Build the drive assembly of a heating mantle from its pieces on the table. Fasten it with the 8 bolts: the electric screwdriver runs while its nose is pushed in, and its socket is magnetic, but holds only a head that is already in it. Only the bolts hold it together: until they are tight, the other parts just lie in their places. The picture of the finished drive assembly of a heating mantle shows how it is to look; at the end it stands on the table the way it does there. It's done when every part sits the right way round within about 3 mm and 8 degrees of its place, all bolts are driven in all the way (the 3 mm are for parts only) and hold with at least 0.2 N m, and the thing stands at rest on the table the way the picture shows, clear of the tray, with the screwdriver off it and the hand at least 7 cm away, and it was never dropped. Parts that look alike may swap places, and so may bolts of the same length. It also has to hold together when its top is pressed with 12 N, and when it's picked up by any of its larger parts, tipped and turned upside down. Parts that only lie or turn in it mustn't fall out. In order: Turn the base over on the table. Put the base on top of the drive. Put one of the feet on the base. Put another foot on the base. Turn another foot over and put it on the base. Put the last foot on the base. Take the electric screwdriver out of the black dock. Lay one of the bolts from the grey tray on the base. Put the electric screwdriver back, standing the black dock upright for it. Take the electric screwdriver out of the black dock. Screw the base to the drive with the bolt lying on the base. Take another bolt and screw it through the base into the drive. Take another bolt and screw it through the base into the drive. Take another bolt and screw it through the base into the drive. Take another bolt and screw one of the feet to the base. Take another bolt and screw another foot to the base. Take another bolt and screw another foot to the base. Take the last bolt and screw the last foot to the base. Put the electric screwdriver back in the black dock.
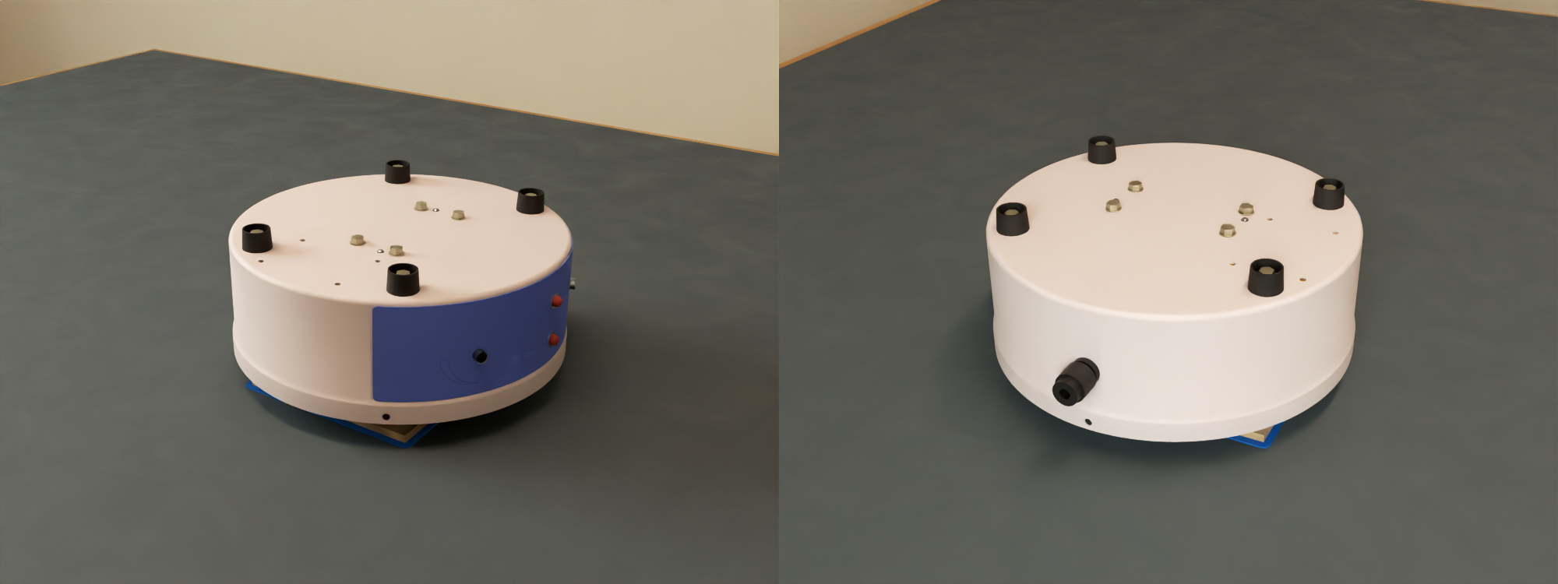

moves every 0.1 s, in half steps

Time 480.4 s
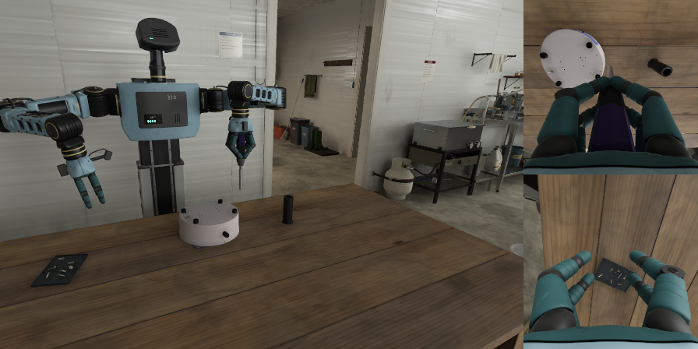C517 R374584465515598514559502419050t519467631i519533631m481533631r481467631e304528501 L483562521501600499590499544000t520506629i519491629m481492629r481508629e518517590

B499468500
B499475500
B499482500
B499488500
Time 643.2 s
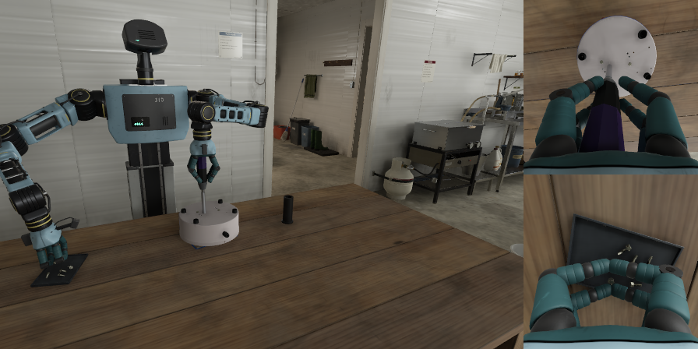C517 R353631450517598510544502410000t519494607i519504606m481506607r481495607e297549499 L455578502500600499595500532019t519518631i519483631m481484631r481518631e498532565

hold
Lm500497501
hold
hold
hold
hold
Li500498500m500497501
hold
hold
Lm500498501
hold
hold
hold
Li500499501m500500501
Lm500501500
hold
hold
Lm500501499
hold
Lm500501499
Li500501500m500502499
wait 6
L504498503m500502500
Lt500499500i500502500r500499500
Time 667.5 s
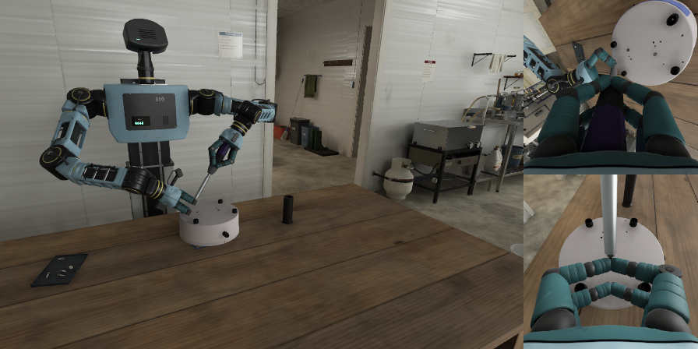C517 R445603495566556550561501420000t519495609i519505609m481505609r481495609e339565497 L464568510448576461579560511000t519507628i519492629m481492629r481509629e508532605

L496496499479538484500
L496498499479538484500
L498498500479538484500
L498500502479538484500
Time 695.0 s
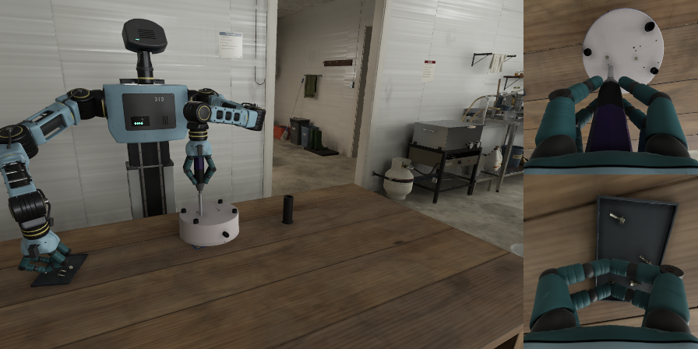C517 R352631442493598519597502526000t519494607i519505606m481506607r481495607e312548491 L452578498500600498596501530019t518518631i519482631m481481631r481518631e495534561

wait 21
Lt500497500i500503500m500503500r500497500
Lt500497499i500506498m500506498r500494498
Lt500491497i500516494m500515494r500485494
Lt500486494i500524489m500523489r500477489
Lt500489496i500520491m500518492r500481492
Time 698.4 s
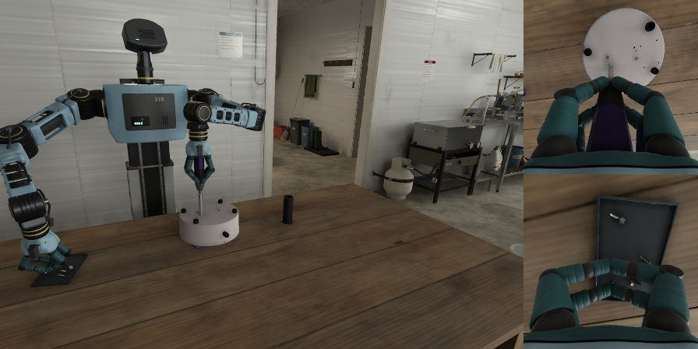C517 R352631442493598519597502526000t519494607i519505606m481506607r481495607e311548491 L452578498499600498596501530002t519508629i519490629m481491629r481509629e495534561

hold
Lm500522488
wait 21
R503496505500496498500 L501494504
R511492508501484496500 L501478504
R521484516502466492500 L504462509i500524487
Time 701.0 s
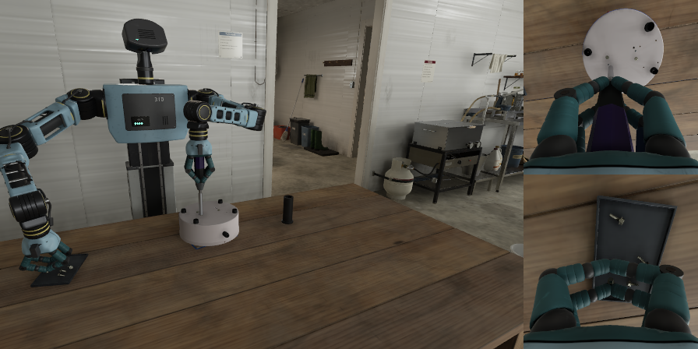C517 R353630442494598519595500531000t519494607i519505606m481506607r481495607e311548491 L452576498499600498596501530001t519508629i519490629m481492629r481509629e495534561

R534472525502444488500 L517452518500496500500t499488494
R543464531501428484500 L533452531502492500500
R552460535501416482500 L548460544502488502500
R556460535502412480500 L561466553502486502500
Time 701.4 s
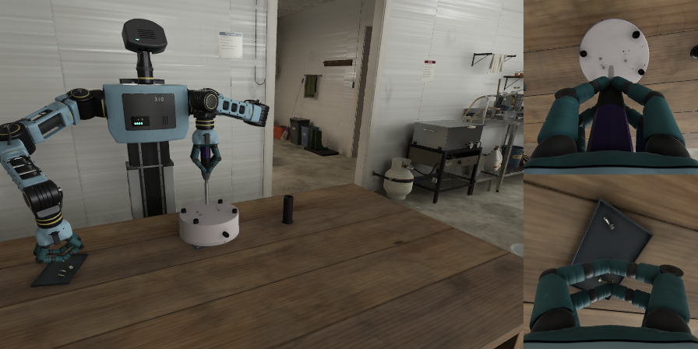C517 R362624448495598517572492569000t519494607i519505606m481506607r481495607e310546491 L458569504499600499594502534001t519508629i519491630m481492629r481509629e498531565

R561458534502410480500 L566470558502486502500
R561458534502408480500 L566472558502486502500
R563462535500408480500 L565474555502486502500
R562466537500408482500 L556476548502488502500
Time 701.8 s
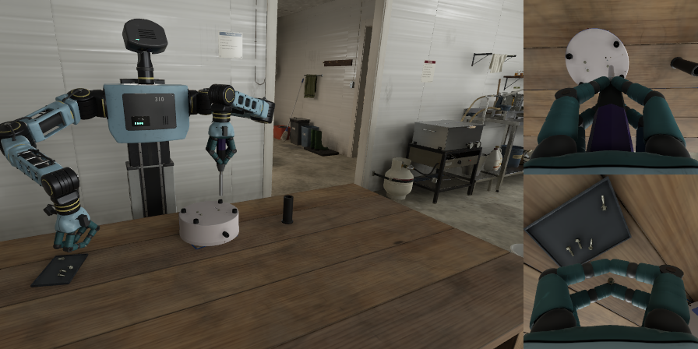C517 R373617454498599516522485596000t519494607i519505606m481506607r481495607e311545490 L470564513497600499591503542001t519508629i519491630m481492629r481509629e504529577

R564468537500408482500 L542482537502490500500
R562470537500408482500 L526486525
R557476533500410480500 L511492514
R551478532498410479500
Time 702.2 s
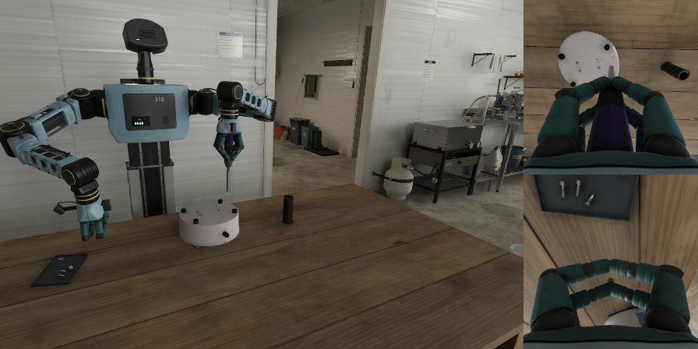C517 R384612461500599515465487593000t519494607i519505606m481506607r481495607e315544488 L475562517497600499589503545001t519508629i519491629m481492629r481509629e506528584

R547480530498410481500
R550480528496408481500
R552482526496408481500
R552482526496408481500
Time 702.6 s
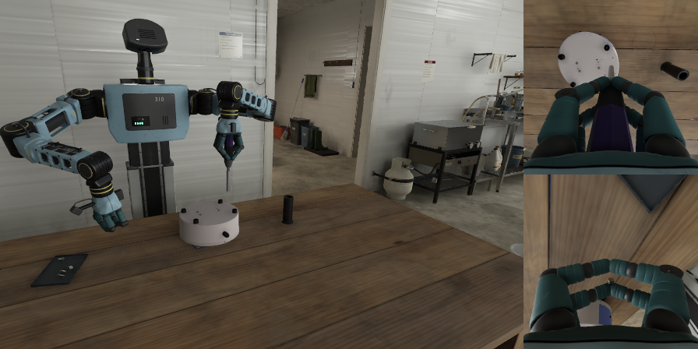C517 R393609467504599514420495559000t519494607i519505606m481506607r481495607e319544487 L474562517497600500589503545001t519508629i519491630m481492629r481509629e506528584

R550484526495408483500
R550486526493408482500
R550488528493408482500
R550488528493408482500
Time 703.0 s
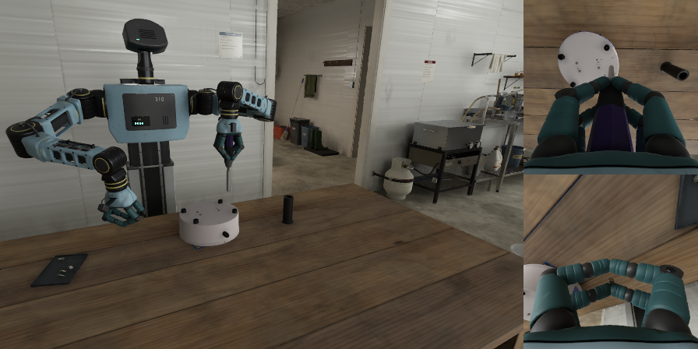C517 R401606471507599513400506506000t519494607i519505606m481506607r481495607e325544486 L474562517497600500589503545001t519508629i519491629m481492629r481509629e506528584

R553488529493408482500
R555490529491410482500
R557492531491410482500
R555494533491408482500
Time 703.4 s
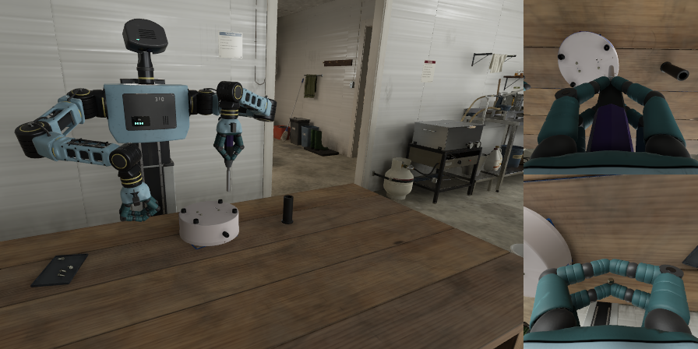C517 R411605476510599513414515452000t519494607i519505606m481506607r481495607e332544485 L474562517497600500589503545001t519508629i519491629m481492629r481509629e506528584

R553494531491408482500
R552494528491408482500
R552492528489410484500
R552492528489408484500
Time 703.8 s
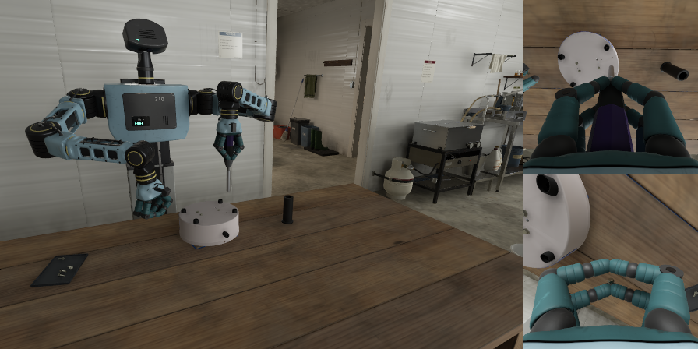C517 R420604481512598514455518413000t519494607i519505606m481506607r481495607e339544485 L475562517497600500589503545001t519508629i519491629m481492629r481509629e506528584

R551492530487408483500
R552492528487408483500
R551492530487408483500
R551494530487412485500
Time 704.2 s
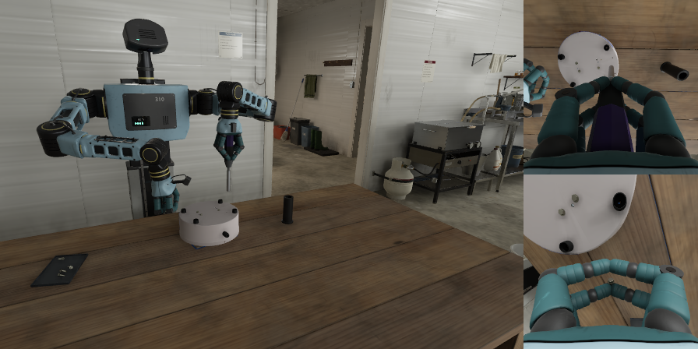C517 R429603485514598514511512401000t519494607i519505606m481506607r481495607e347543486 L475562517497600500589503545001t519508629i519491629m481492629r481509629e506528584

R552498537489420486500
R553504541490430488500
R555512543490440488500
R547520540492452490500
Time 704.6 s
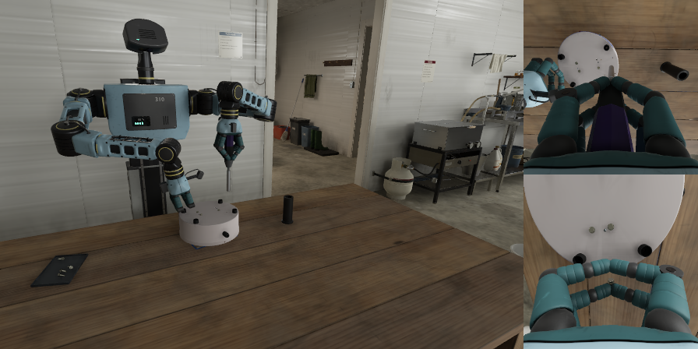C517 R440605491515598514552504415000t519494607i519505606m481506607r481495607e356543489 L475562517497600500589503545001t519508629i519491629m481492629r481509629e506528584

R530522526495470495500
R514520513
R503520505498496498500
R500520502
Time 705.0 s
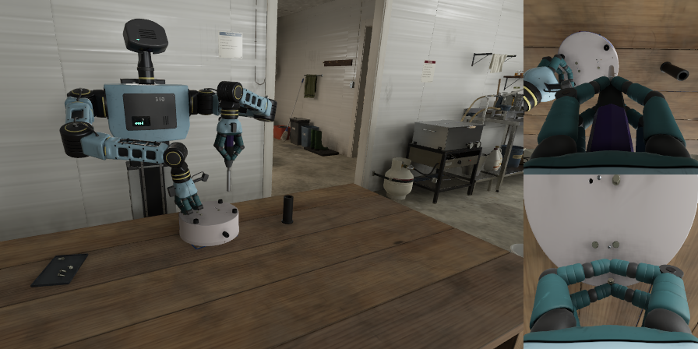C517 R443609493515598513560502420000t519494607i519505606m481506607r481495607e360544491 L475562517497600500589503545001t519508629i519491629m481492629r481509629e506528584

R500518502498498498500
R502514502t500505496i500492494m500491492r500509492
R502508502t500501498i500498497m500496496r500504496
Rt500495501i500505501m500504500r500496500
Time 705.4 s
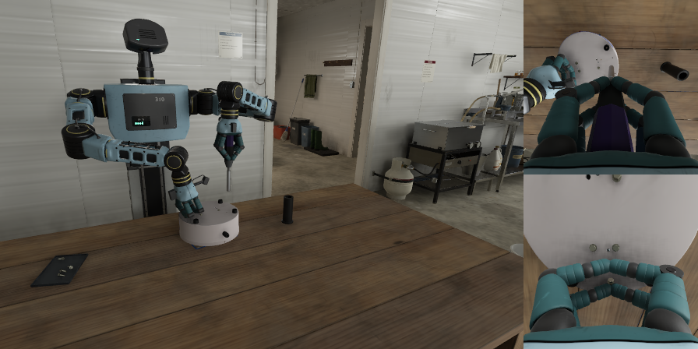C517 R444611493515598513561501420000t519493607i519505606m481506607r481494607e361546492 L475562517497600499589503545001t519508629i519491629m481492629r481509629e506528584

R498500502t500492502i500509503m500508502r500492502
Rm500509503r500491503
Rm500506502
Rr500497501
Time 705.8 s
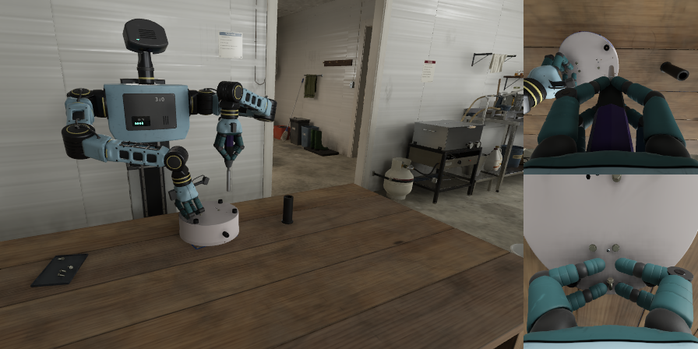C517 R444611493516598513560501420011t519486609i519513609m481514609r481487609e361546492 L475562517497600499589503545001t519508629i519491629m481492629r481509629e506528584

hold
R492498498
R481496492
R471496484r500498500
R464496477r500499500
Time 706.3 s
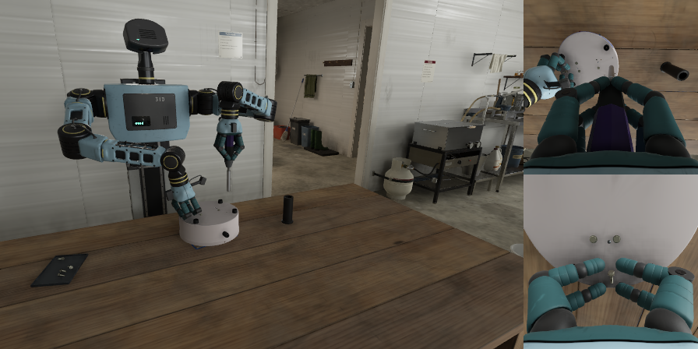C517 R441611491516598513560501420012t519486609i519513609m481514609r481486609e358546491 L475562517497600499589503545001t519508629i519491629m481492629r481509629e506528584

R464500477
R469506480
R478510488r500501500
R487506493
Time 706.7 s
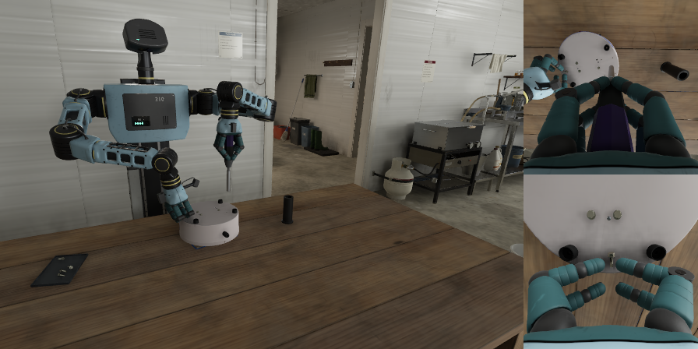C517 R436612488516598513560501420012t519486609i519513609m481514609r481486609e353546489 L475562517497600499589503545001t519508629i519491629m481492629r481509629e506528584

hold
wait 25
R498500502i500499500m500499500r500501500
R500502502t500502499i500497498m500497498r500503498
R501504504502500500500t500503498i500494497m500494497r500506497
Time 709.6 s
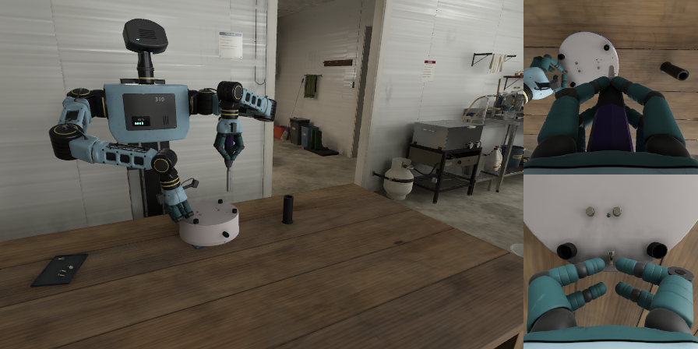C517 R436613488516598513560501420011t519486609i519513609m481513609r481487609e353546489 L475562517497600499589503545001t519508629i519491629m481492629r481509629e506528584

R499506504t500501501i500500501m500500501r500500501
R500506502
R498504502i500503502m500503502r500497502
Rt500499501
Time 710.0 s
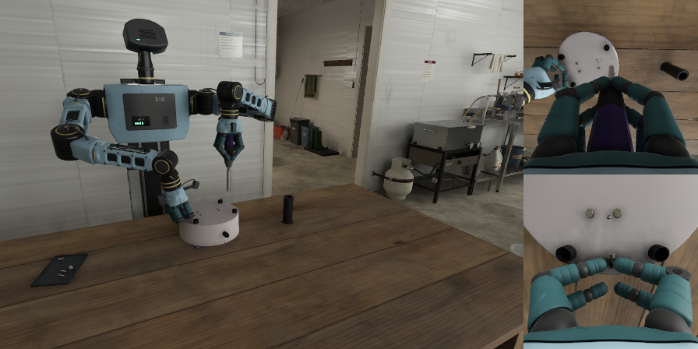C517 R436613488515598514560502420007t519488608i519511608m481512609r481488609e354546489 L474562517497600499589503545001t519508629i519491629m481492629r481509629e506528584

Ri500503501
R498500500t500504501i500496501m500495500r500505500
hold
Rt500504501m500495500r500505500
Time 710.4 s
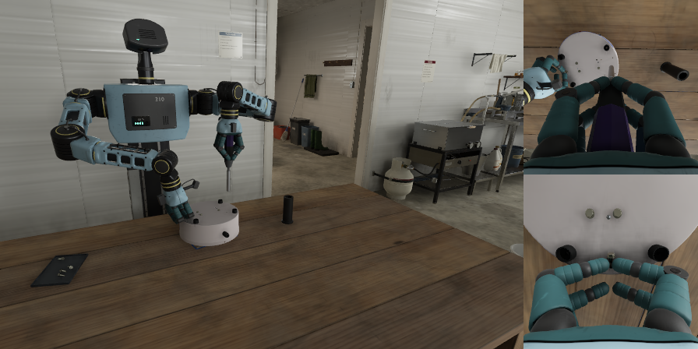C517 R436613488515598514561502420001t519492609i519509609m481509609r481491609e354546489 L475562517497600499589503545001t519508629i519491629m481492629r481509629e506528584

Rt500505501i500496501m500495500r500505500
Rt500501500i500499500m500499499r500501499
Rt500502498i500496497m500496497r500504497
Rt500501498
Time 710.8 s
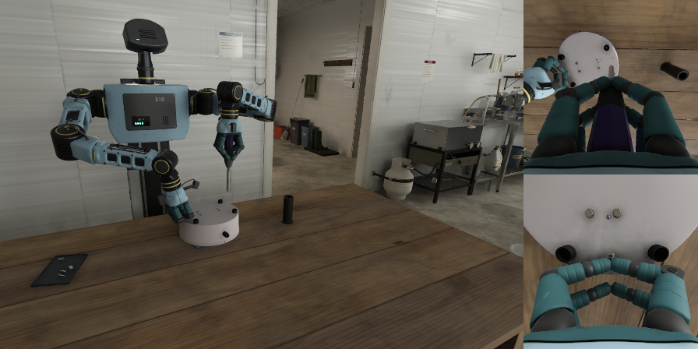C517 R436613488515598514560502420000t519494608i519507608m481507609r481493609e354546489 L475562517497600499589503545001t519508629i519491629m481492629r481509629e506528584

Rt500502499i500496498m500496498r500504498
Ri500498500
hold
Re504492499
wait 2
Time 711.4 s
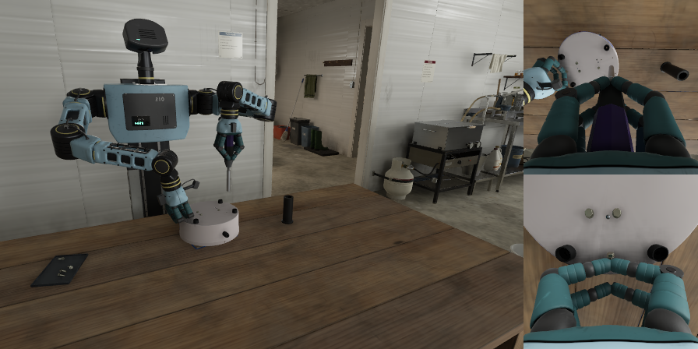C517 R436613488515598514560502420000t519495608i519506608m481506609r481494609e354545489 L475562517497600499589503545001t519508629i519491629m481492629r481509629e506528584

Ri500497499
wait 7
R498500502
R498496502
R498492502
R498486502t500502499i500497498m500496497r500504497
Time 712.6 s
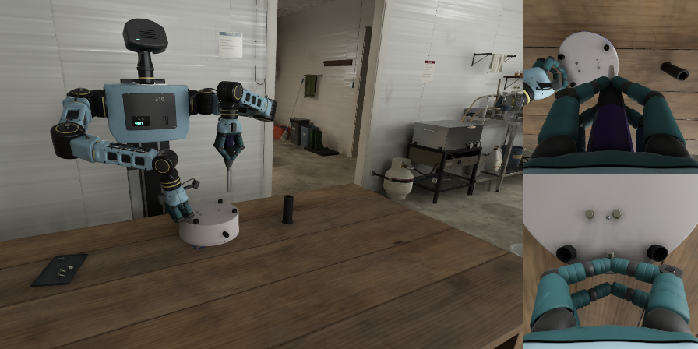C517 R436613488515598514560502420000t519494608i519505608m481506609r481494609e354545489 L475562517497600500589503545001t519508629i519491629m481492629r481509629e506528584

R498482502i500496497m500495497r500505497
R498484502t500503498
Ri500495496m500494496r500506496
Rt500504498
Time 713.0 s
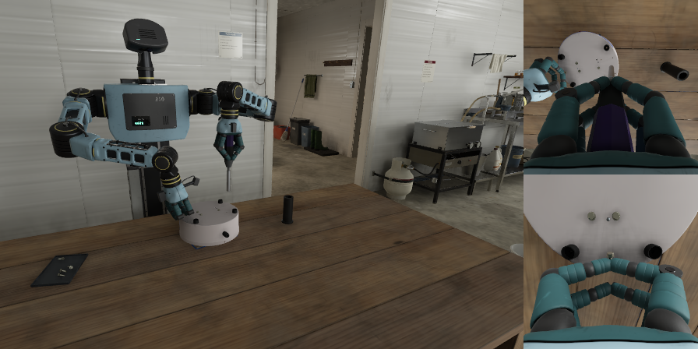C517 R436610488515598514560502420000t519494608i519505608m481506608r481494609e354544488 L475562517497600499589503545001t519508629i519491629m481492629r481509629e506528584

Rt500504497i500494495m500493495r500507495
Rt500505497i500493495m500492495r500508495
Rt500505496i500492494m500492494r500508494
R497494504503500494500m500491494r500509494 L496496499495500505500
R501486506511500484500t500506496i500491493m500491493r500509493 L493494497487498514500
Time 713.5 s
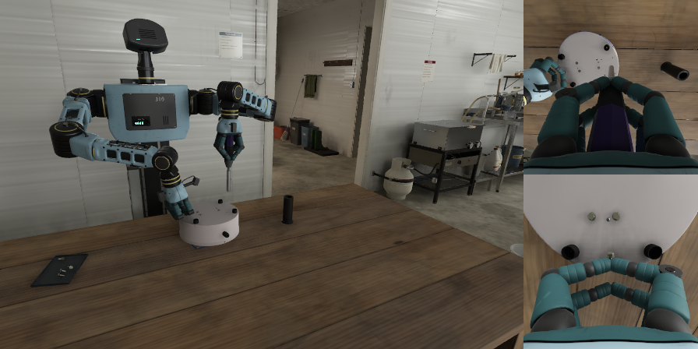C517 R436610488516598514560502420000t519495609i519505608m481505608r481495609e354544488 L475562517496600499589504545001t519508629i519491629m481492629r481509629e506528584

R508480512522500470500t500506495m500490492r500510492 L489490494479498524500
R515478515530500459500i500490492 L485488493473496533500
R519480518534500454500t500507494i500489491m500489491r500511491 L485488493470496537500
R519480516536500450500 L485490491470496539500
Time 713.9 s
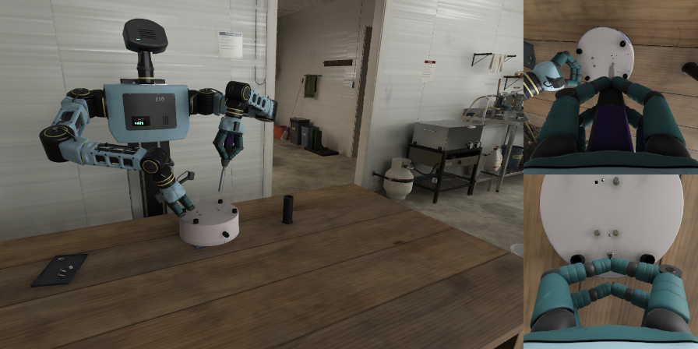C517 R439607491535589529561502421000t519495609i519505608m481505608r481495608e346548488 L472561515479597485586526545001t519508629i519491629m481492629r481509629e508529592

R521480516536500450500i500488490m500488490r500512490 L485490491468498539500
R521482518536500450500t500508494 L485492491468498539500
R517484518533500456500t500508493i500488489m500487489r500513489 L483496493471496533500
R512488512525502464500t500509493i500487489 L481504492481498525500
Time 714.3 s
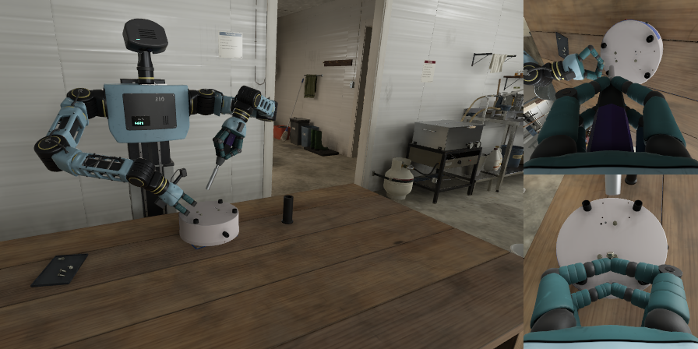C517 R444604494558567546561501421000t519495608i519505608m481505608r481495608e340557491 L469560513459585467576552539001t519508629i519492629m481493629r481509629e509530603

R507492507517502475500i500487488m500487488r500514488 L483506493489498516500
R503496505t500509492i500486487m500486487
Rr500514487
Rt500510492i500485487m500485487r500515487
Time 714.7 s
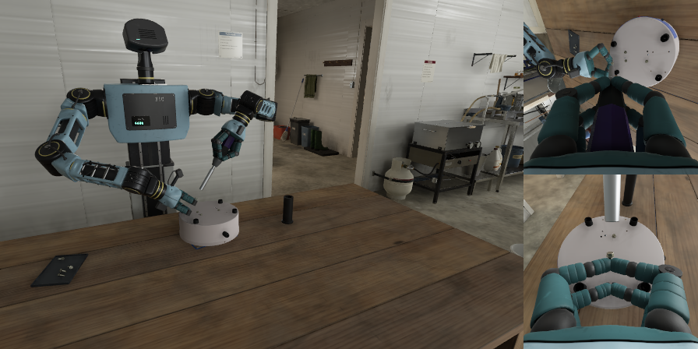C517 R446603495565557550561500421000t519495608i519505608m481505608r481495608e338560493 L467561512453580463572559537000t519508629i519492629m481493629r481509629e508531605

L497498504
hold
Rt500510491
Ri500485486
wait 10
L494502501
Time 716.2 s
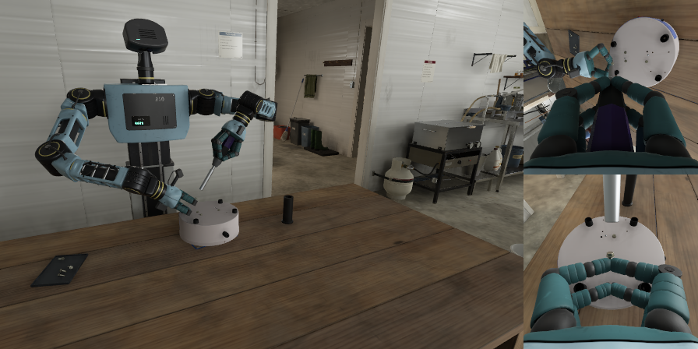C517 R446603495565557550561500421000t519495609i519505609m481505608r481495608e338561493 L467561512453580463572559537000t519508629i519492629m481493629r481509629e508531605

L490510498
L487518495
L485522493
L487518495
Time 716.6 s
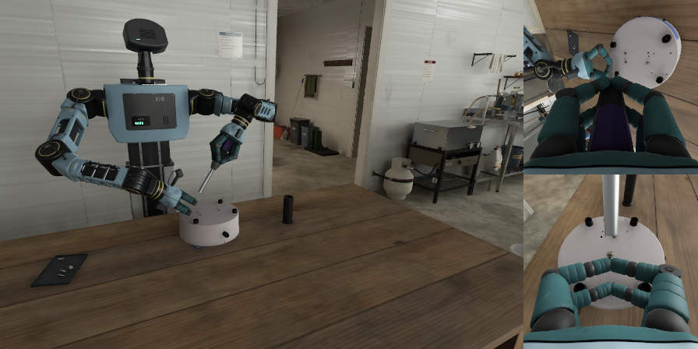C517 R446603495565557550561500421000t519495609i519505609m481505608r481495608e338561493 L466564511453580463572559537000t519508629i519492629m481493629r481509629e508532604

hold
hold
hold
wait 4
L496498501
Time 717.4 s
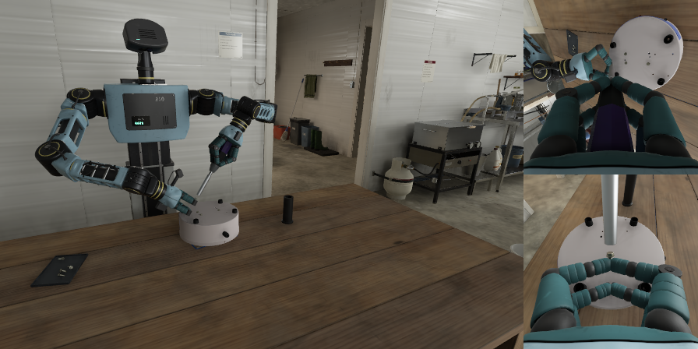C517 R446603495565557550561500421000t519495609i519505609m481505608r481495608e338561493 L465566511453580463572559537000t519508629i519492629m481493629r481509629e508533604

L494502499
L492506498
R496498501 L491510496
L491510496498502498500
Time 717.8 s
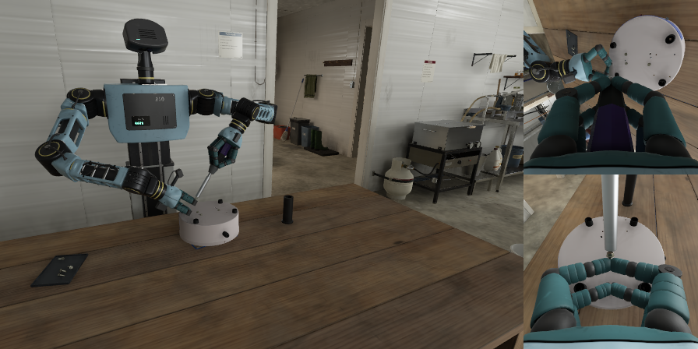C517 R446603495565557550561500421000t519495609i519505609m481505608r481495608e338561493 L464567510453580463572559537000t519508629i519492629m481493629r481509629e508533603

L492508498491514494500
R498498502 L496504501484526489500
L495500503480534486500
L495498503479538484500
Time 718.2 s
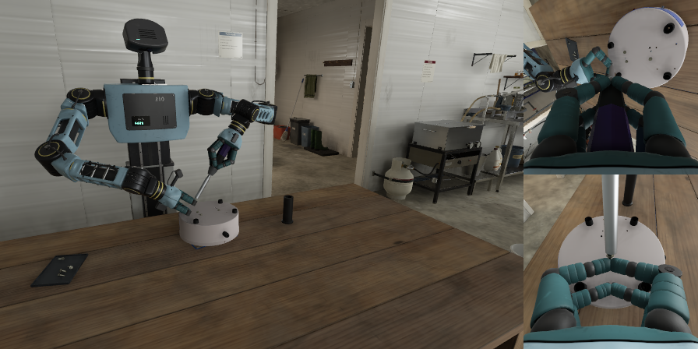C517 R445603495565557550561500421000t519495609i519505609m481505608r481495608e338561493 L464568510452580463580557520000t519508629i519492629m481493629r481509629e508534603

L494498501479538484500
L496496499479540484500
L496498497479538484500
L498498500479538484500
